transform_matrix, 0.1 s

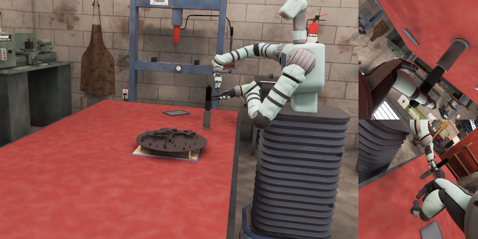R 439 -282 151, 0 0 -100, 0 100 0, 1, tips 15 29 90, 15 50 92, 6 37 62. L 438 15 163, 76 64 -13, -60 77 23, 81, tips 13 9 104, 17 -88 104, 4 -88 105. Base. Camera 338 1831 501, 15 -96 -25, -98 -17 5
right matrix: -1.000 -0.004 0.000 0.439 -0.004 1.000 0.000 -0.282 0.000 0.000 -1.000 0.151; gripper: 0.001; thumb: 0.015 0.029 0.090; index: 0.015 0.050 0.092; middle: 0.006 0.037 0.062
left matrix: -0.252 -0.600 0.760 0.438 0.098 0.765 0.636 0.015 -0.963 0.234 -0.134 0.163; gripper: 0.081; thumb: 0.013 0.009 0.104; index: 0.017 -0.088 0.104; middle: 0.004 -0.088 0.105
base: 0.000 0.000 0.000

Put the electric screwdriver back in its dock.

done
